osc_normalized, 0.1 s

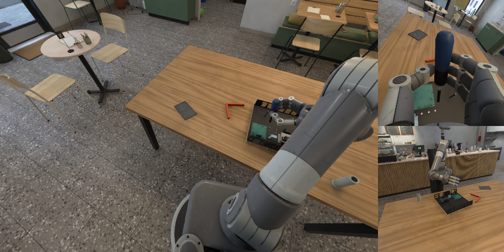R 576 -163 216, 49 80 -36, 86 -38 33, 25, tips 0 -24 176, 30 24 177, 0 25 177, -30 24 178. Base. Head 12 56. Camera 10 171 787, 55 12 -83, 21 -98 0

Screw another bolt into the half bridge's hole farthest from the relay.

[-0.045, -0.132, 0.027, 0.066, 0.034, -0.020, 0.86, 0.000, 0.000, 0.000, 0.000, 0.000, 0.000, 0.000, 0.000, 0.000, 0.000, 0.000, 0.000, 0.000, 0.000, 0.000, 0.000, 0.000]
